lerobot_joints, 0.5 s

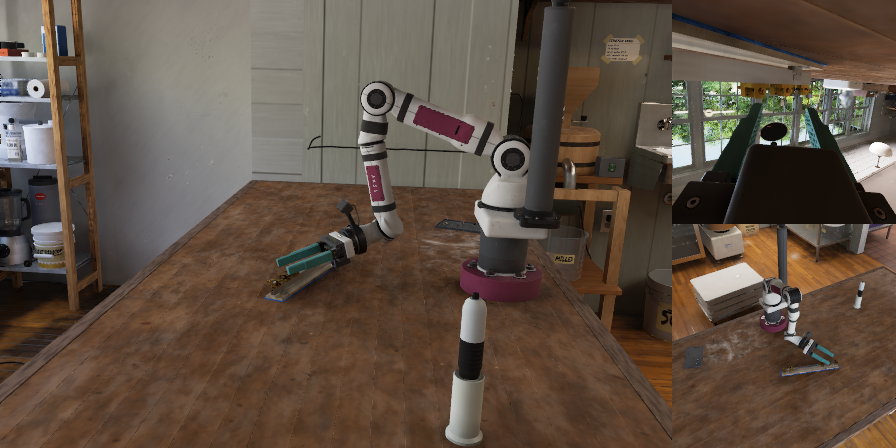R joints 6 63 129 112 103 -38, 453 96 60, 83 50 -24, -51 86 3, 48. Camera 251 1308 470, 8 -96 -25, -100 -9 2
{"j1.pos": 5.8, "j2.pos": 63.2, "j3.pos": 129.1, "j4.pos": 111.8, "j5.pos": 103.3, "j6.pos": -38.1, "grip.pos": 60}

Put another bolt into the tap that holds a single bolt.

{"j1.pos": 26.7, "j2.pos": 51.8, "j3.pos": 131.3, "j4.pos": 91.9, "j5.pos": 80.4, "j6.pos": -24.5, "grip.pos": 20}
